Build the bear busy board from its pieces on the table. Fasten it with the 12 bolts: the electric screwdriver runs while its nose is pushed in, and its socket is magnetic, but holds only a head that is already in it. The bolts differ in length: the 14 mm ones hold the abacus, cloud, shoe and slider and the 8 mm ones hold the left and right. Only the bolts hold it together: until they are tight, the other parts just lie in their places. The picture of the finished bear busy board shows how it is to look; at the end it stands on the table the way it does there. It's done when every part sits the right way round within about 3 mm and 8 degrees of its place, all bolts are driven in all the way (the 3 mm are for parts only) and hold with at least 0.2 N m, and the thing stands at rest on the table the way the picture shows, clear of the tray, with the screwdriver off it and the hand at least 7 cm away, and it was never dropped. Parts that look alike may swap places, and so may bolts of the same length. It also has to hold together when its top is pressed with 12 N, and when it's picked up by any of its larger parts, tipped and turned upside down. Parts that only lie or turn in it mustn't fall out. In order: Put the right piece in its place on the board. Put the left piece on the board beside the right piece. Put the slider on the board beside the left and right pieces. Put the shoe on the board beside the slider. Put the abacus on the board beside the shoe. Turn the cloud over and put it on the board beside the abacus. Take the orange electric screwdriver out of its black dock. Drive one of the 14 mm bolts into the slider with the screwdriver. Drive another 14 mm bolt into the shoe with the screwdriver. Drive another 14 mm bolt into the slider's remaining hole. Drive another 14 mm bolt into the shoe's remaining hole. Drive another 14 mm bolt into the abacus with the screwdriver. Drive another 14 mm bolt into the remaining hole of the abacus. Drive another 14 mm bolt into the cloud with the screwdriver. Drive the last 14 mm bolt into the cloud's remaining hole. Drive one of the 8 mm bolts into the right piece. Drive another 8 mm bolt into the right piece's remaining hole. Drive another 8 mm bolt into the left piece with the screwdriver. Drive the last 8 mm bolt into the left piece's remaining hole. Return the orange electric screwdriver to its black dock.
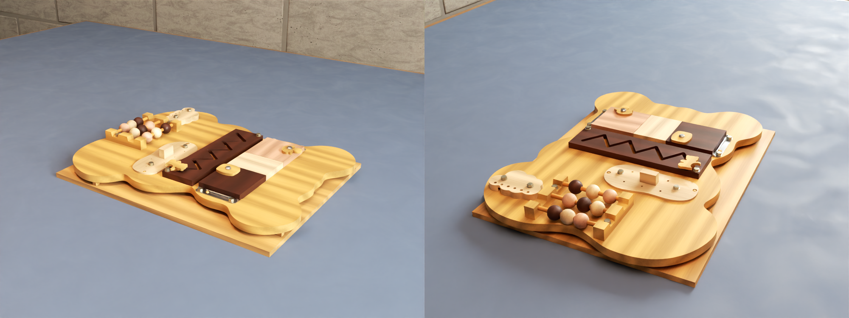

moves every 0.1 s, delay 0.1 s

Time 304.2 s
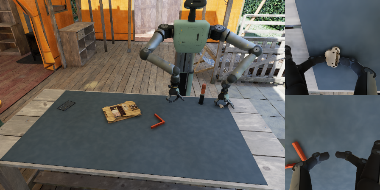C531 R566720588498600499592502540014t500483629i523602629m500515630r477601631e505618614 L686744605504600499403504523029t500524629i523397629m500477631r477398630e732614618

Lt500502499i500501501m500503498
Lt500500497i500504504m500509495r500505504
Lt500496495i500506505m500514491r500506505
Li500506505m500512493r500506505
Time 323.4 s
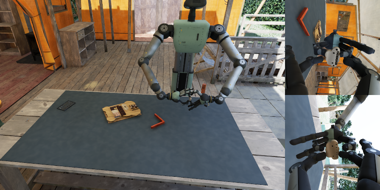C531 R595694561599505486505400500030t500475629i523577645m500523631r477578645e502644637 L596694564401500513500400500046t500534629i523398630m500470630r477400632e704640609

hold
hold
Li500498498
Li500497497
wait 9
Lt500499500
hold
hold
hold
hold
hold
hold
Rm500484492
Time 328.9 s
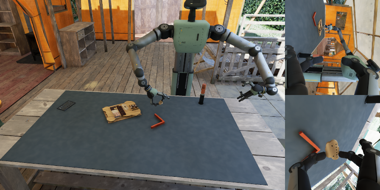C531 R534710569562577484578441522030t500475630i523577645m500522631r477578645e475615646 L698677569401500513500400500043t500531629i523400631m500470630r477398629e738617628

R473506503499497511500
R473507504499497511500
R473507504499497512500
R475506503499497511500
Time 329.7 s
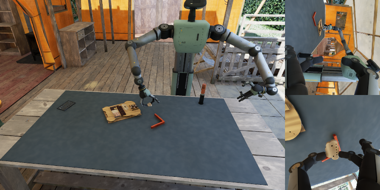C531 R511716572535593486591471530030t500475630i523577645m500522631r477578645e474611646 L698677569401500513500400500043t500531629i523400631m500470630r477398629e738617628

R475506504500497511500
R475506504500497511500
R475506503500497510500
R476508503501497510500
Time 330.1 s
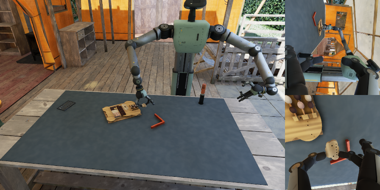C531 R500719573520597487593485534030t500475630i523577645m500522631r477578645e474610646 L698677569401500513500400500043t500531629i523400631m500470630r477398629e738617628

R478509503501497510500e504499492
R482510504500498508500
R484511503500498506500
R488511503500498505500
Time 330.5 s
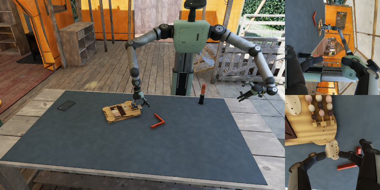C531 R491724574509599489593496538030t500475630i523577645m500522631r477578645e475610644 L698677569401500513500400500043t500531629i523400631m500470630r477398629e738617628

R492510502500499504500
R495510502500500503500
R497509502
R498507502
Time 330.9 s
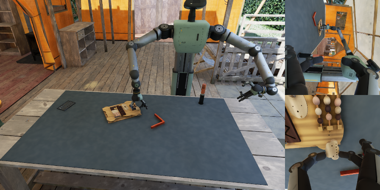C531 R488729575504599489592500539030t500475630i523577645m500522631r477578645e476612642 L698677569401500513500400500043t500531629i523400631m500470630r477398629e738617628

R500505502
R501503502
R500501501
hold
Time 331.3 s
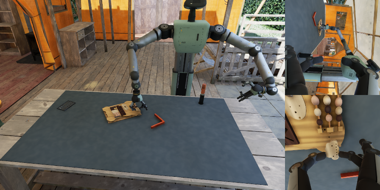C531 R488730575504599489592500539030t500475630i523577645m500522631r477578645e477613642 L698677569401500513500400500043t500531629i523400631m500470630r477398629e738617628

hold
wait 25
R499501501t500507497m500487494
R498504502501500500500t500506497m500489495
R497507503502500501500t500505498m500490496
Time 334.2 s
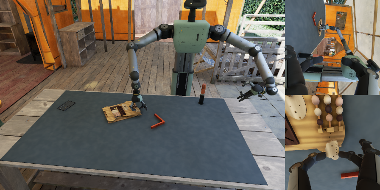C531 R488731575504599490592500539030t500475630i523577645m500522631r477578645e477614642 L698677569401500513500400500043t500531629i523400631m500470630r477398629e738617628

R496509503502501501500m500491496
R496509502t500504498m500492496
R496508503501500501500
R496505503502500501500i500501500m500493497r500501499
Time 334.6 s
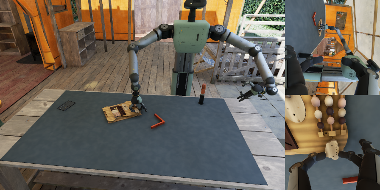C531 R486735576503600492593500538030t500475630i523577645m500522631r477578645e479616640 L698677569401500513500400500043t500531629i523400631m500470630r477398629e738617628

Ri500502499r500502499
Rt500504498i500503499m500494497r500503499
Ri500503498r500503499
Rr500503499
Ri500503499r500502499
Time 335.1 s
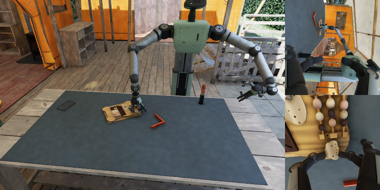C531 R486736576503600494593500538030t500475630i523582643m500522631r477582643e480616639 L698677569401500513500400500043t500531629i523400631m500470630r477398629e738617628

Rm500494498r500502499
Ri500502499
hold
Rr500501499
hold
Rr500501499
Ri500501500
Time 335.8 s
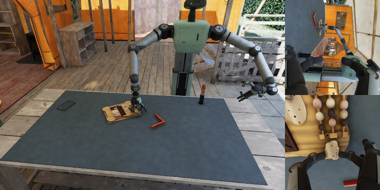C531 R486736576503600494593500538030t500475630i523584642m500522631r477584642e480616639 L698677569401500513500400500043t500531629i523400631m500470630r477398629e738617628

hold
Rr500501500
R500500501m500495498
R501501501499500501500t500503499i500501499r500501499
R501502501499500502500i500502499r500502499
Ri500503498
R499501501r500503499
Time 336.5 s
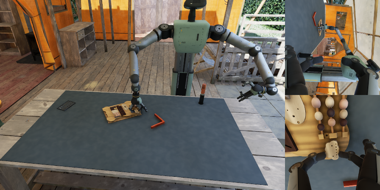C531 R486737576501600493593502538030t500475630i523586641m500522631r477585641e480617639 L698677569401500513500400500043t500531629i523400631m500470630r477398629e738617628

R499502501i500502499r500502499
R500502501i500502499m500496498r500502499
R500502501
Ri500501499
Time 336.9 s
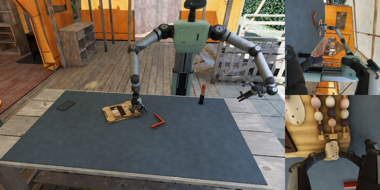C531 R486738576501600493593502538030t500474630i523588640m500522631r477588640e480617639 L698677569401500513500400500043t500531629i523400631m500470630r477398629e738617628

R500501501r500501499
hold
Rm500496499
R500499501
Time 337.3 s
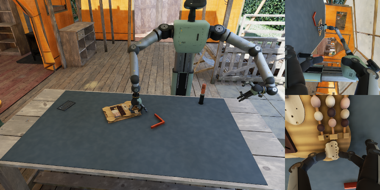C531 R486738576501600493593502538030t500474630i523589639m500522631r477589639e481618639 L698677569401500513500400500043t500531629i523400631m500470630r477398629e738617628

Ri500501500
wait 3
Ri500501499
hold
hold
R500500501i500499500
hold
Rt500503498
hold
hold
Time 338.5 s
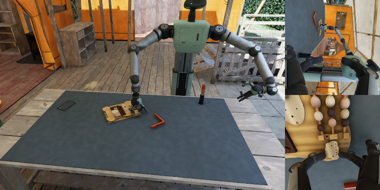C531 R486738576501600493593502538030t500474630i523589639m500522631r477589639e481618639 L698677569401500513500400500043t500531629i523400631m500470630r477398629e738617628

Rr500501500
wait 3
Rm500497499r500501499
Rt500501500m500499500
Rt500499500m500501500r500501500
hold
Rt500499500r500499501
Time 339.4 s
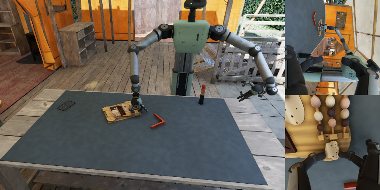C531 R486738576501600493593502538030t500474630i523589639m500522630r477592638e481618639 L698677569401500513500400500043t500531629i523400631m500470630r477398629e738617628

Rt500498500m500502500
Rt500497500m500503500
Ri500503498m500504500r500502498
Rt500499500i500508495r500507495
Ri500509494r500508494
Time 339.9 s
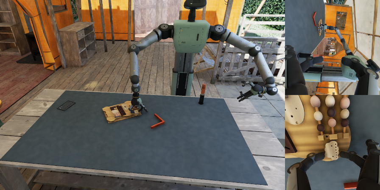C531 R486738576501600493593502538037t500471629i523592637m500526631r477592637e481618639 L698677569401500513500400500043t500531629i523400631m500470630r477398629e738617628

Ri500509494r500509493
Ri500506495r500506495
hold
Ri500503498
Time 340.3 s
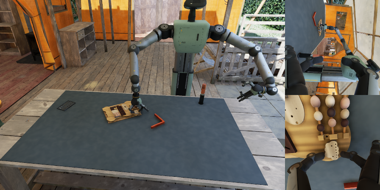C531 R486738576501600493593502538037t500472629i523601630m500526631r477601630e481618639 L698677569401500513500400500043t500531629i523400631m500470630r477398629e738617628

hold
Rr500501499
hold
Ri500502498
Ri500502498
hold
R500498501r500502498
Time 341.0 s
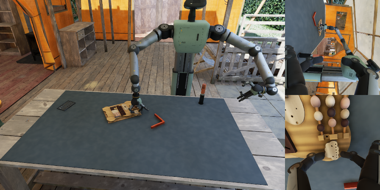C531 R486738576501600493593502538037t500472629i523601631m500526631r477601631e481618639 L698677569401500513500400500043t500531629i523400631m500470630r477398629e738617628

R500497501
R500493501
R500488502i500503497
R500481502
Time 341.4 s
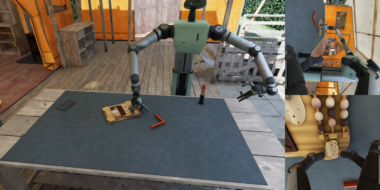C531 R486735576501600493593502538037t500472629i523601631m500526631r477601631e479616640 L698677569401500513500400500043t500531629i523400631m500470630r477398629e738617628

R499477502
R499474501
R499473500
R500479501
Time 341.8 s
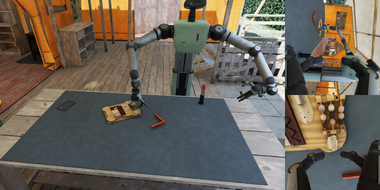C531 R486724576501600493593502538037t500472629i523601631m500526631r477601631e476610643 L698677569401500513500400500043t500531629i523400631m500470630r477398629e738617628

R500487501
R501494501
hold
hold
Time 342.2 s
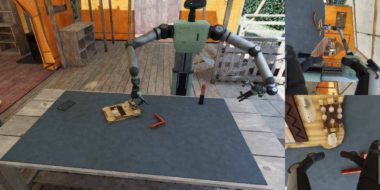C531 R486721576501600493593502538037t500472629i523601631m500526631r477601631e475609644 L698677569401500513500400500043t500531629i523400631m500470630r477398629e738617628

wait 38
Rt500494506i500498501m500506506r500498501
Rt500481515i500491507m500522515r500490508
Rt500463516i500481512m500533516r500481512
Rt500463511i500478511m500537510r500478512
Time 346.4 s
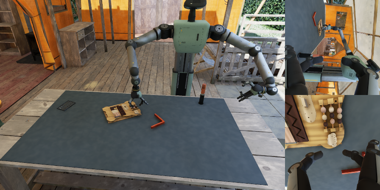C531 R486721576501600493593502538072t500456642i523590639m500545644r477591639e475609644 L698677569401500513500400500043t500531629i523400631m500470630r477398629e738617628

Rt500468503i500484507m500524503r500483508
hold
Rm500507499
hold
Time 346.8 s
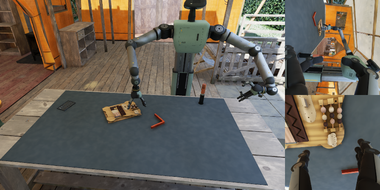C531 R486721576501600493593502538126t500424645i523574646m500573646r477574647e475609644 L698677569401500513500400500043t500531629i523400631m500470630r477398629e738617628

hold
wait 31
B500507501
B500520502
B499535503
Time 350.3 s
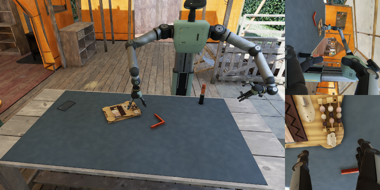C531 R489722576502600493592501538126t500424645i523574646m500574646r477574647e479609643 L700676569401500513500400500043t500531629i523400631m500470630r477398629e742617628

B499545504
R506496500 B499550505
B499550505
B499542504
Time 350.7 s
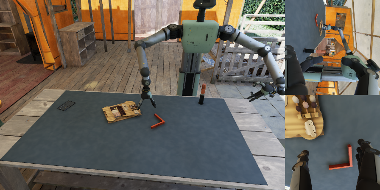C531 R514721572501600493592502539126t500424645i523574646m500574646r477574647e500609639 L726677568401499511501400500043t500531629i523400631m500470630r477398629e764617628

B499529503
B500513501
hold
hold
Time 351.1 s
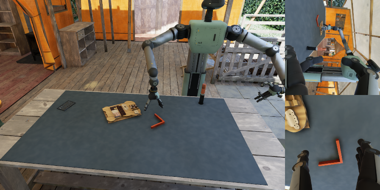C531 R521721571501600493592502540126t500424645i523574646m500574646r477574647e508609638 L733677568401499511501400500043t500531629i523400631m500470630r477398629e772616628

hold
hold
hold
hold
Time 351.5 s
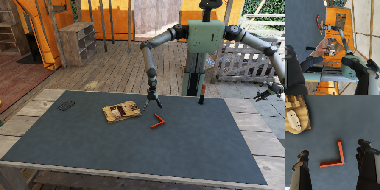C531 R521721571501600493592502540126t500424645i523574646m500574646r477574647e508609638 L733677568401500511500400500043t500531629i523400631m500470630r477398629e772617627

hold
hold
hold
hold
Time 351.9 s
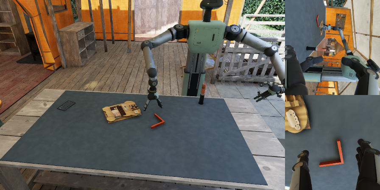C531 R521721570501600493592502540126t500424645i523574646m500574646r477574647e508609638 L733677568401500511500400500043t500531629i523400631m500470630r477398629e772617627

hold
hold
hold
hold
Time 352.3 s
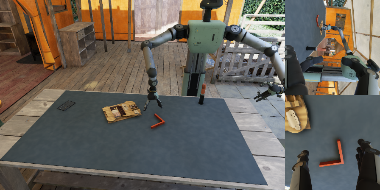C531 R521721570501600493592502540126t500424645i523574646m500574646r477574647e508609638 L733677568401500511500400500043t500531629i523400631m500470630r477398629e772617627

R502498502500499500500
R507495504500498500500
R513491505500497500500t500504500i500496500m500496500r500497500
R518488507500495501500t500507500i500492500m500492500r500493500
R526484512500492501500t500510499i500490500m500490500r500490500
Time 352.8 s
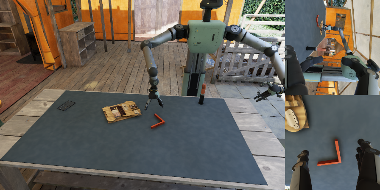C531 R525718572501600493590502543126t500426646i523572647m500571647r477572647e507607639 L733677568401500511500400500043t500531629i523400631m500470630r477398629e772617627

R534479517501489501500t500510499i500489500m500489500r500489500
R539476519501488500500t500509499i500489500m500489500r500489499
R542477519501488500500t500508500i500489500m500489500r500489500
R544479518501488501500t500506500i500489500m500489500r500489500
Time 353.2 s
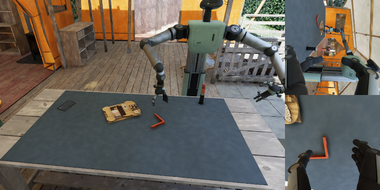C531 R541709579501600494582503558103t500438645i523558647m500558647r477558647e506605640 L733677568401500511500400500043t500531629i523400631m500470630r477398629e772617627

R545478517501487501500t500506500i500489500m500488500r500489500
R545478518501487500500t500507500i500488500m500488500r500488500e508494483
R546480519501487500500t500508500i500488500m500488500r500489500
R543482520501487501500t500509500i500490500m500495500r500490500e514489475
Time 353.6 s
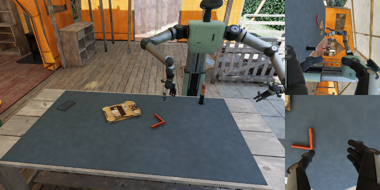C531 R561700586501600494569504572083t500444645i523545647m500545647r477546647e509603634 L733677568401500511500400500043t500531629i523400631m500470630r477398629e772617628

R541483520501488501500t500510500i500495500m500495500r500495500e517479471
R540484519501488500500t500510500i500497500m500496500r500496500e521475469
R542483520502487500500t500510500e526476466
R543483520502487500500t500501500i500498500m500498500r500498500e531478465
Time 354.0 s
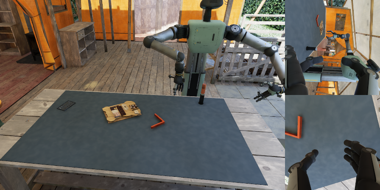C531 R580693594500600496553503584067t500454645i523538647m500538647r477539647e518593620 L733677568401500511500400500043t500531629i523400631m500470630r477398629e772617627

R542485519501488500500t500511499i500492499m500492499r500492499e535477466
R542486519501488500500t500522496i500486498m500487498r500486498
R542487520501487500500t500528493i500485497m500485497r500485497e541487470
R542489521501487500500t500498500i500505501m500505501r500505501e547481471 Le500503499
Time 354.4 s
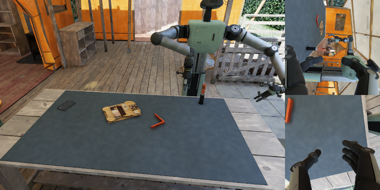C531 R599686602500600497536502593044t500467644i523529645m500529645r477529646e534585606 L733677568401500511500400500043t500531629i523400631m500470630r477398629e771616627

R542489520501487500500t500489502
R540491520501487500500e547491479
R539491518501488500500r500505500 Le498500498
R538494518501488500500
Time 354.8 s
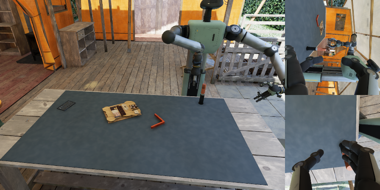C531 R618681611500600498517502599055t500464645i523536647m500536647r477536647e555579596 L733676568401499511501400500043t500531629i523400631m500470630r477398629e771616627

R540495519501487500500e551491490
R537495517501489500500e550482494
R529498515501491500500
R521498511500493499500
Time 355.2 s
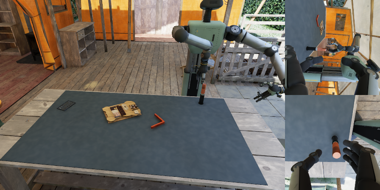C531 R634680618499600500499500600057t500462645i523537647m500536647r477537647e576575593 L733677568401500511500400500043t500531629i523400631m500470630r477398629e772617628

R513500508500496499500
R507500505500498499500
hold
R500499501
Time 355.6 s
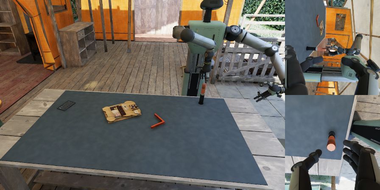C531 R640680620500600500494500600057t500462645i523537647m500536647r477537647e581576592 L733677568401500511500400500043t500531629i523400631m500470630r477398629e772617628

R500499501500500500500
hold
hold
hold
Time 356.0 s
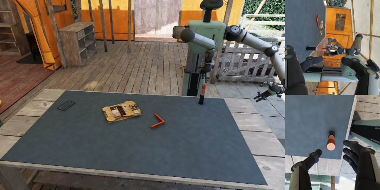C531 R640680620500600500494500600057t500462645i523537647m500536647r477537647e581576592 L733677568401500511500400500043t500531629i523400631m500470630r477398629e772617628

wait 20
R499500501
R500503500
R501508500
R501513499
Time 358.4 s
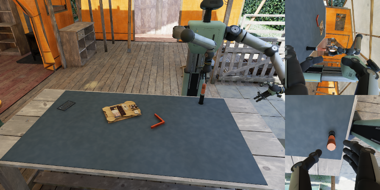C531 R641682620500600500494500600057t500462645i523537647m500536647r477537647e581577592 L733677568401500511500400500043t500531629i523400631m500470630r477398629e772617628

R500519499
R499527500
R499532501
R499534502
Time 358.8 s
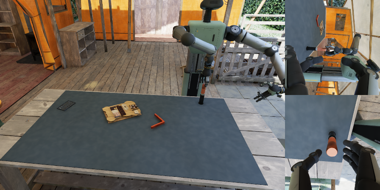C531 R641693619500600500494500600058t500461645i523537647m500537647r477537647e583586591 L733677568401500511500400500043t500531629i523400631m500470630r477398629e772617628

R500534502
R500530501
R500525501e507516501
R500519501 Le498502498
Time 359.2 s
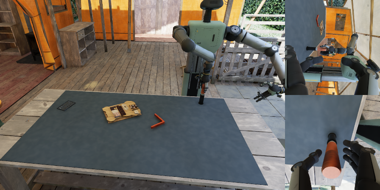C531 R641707620500600500494500600058t500461645i523537647m500537647r477537646e586596592 L733677568401500511500400500043t500531629i523400631m500470630r477398629e773617629

R500514501
R500509501500499500500
R498506502
hold
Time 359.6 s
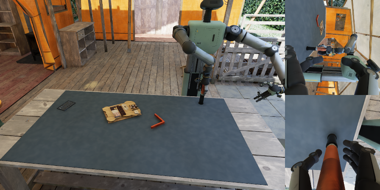C531 R642712620500600500493500600058t500461645i523537647m500537647r477537646e587599592 L733677568401500511500400500043t500531629i523400631m500470630r477398629e772617628

hold
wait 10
R499500501
R500502500500501500500
hold
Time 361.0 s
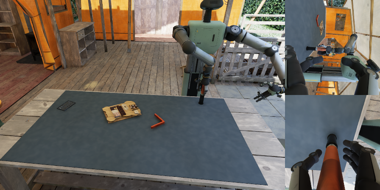C531 R642712619500600500494500600058t500461645i523537647m500537647r477537646e587599592 L733677568401500511500400500043t500531629i523400631m500470630r477398629e772617628

R500501500
hold
hold
hold
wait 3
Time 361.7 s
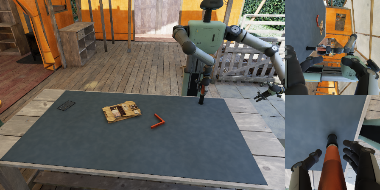C531 R642713619500600500494500600057t500462645i523536647m500536647r477537646e587599592 L733677568401500511500400500043t500531629i523400631m500470630r477398629e772617628

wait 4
Rt500503500i500497500m500497500r500498500
Rt500505500i500495500m500495500r500495500
hold
Rt500505500i500495500m500495500r500495500
Rt500505500i500495500m500495500r500495500
Rt500505500i500494500m500494500r500495500
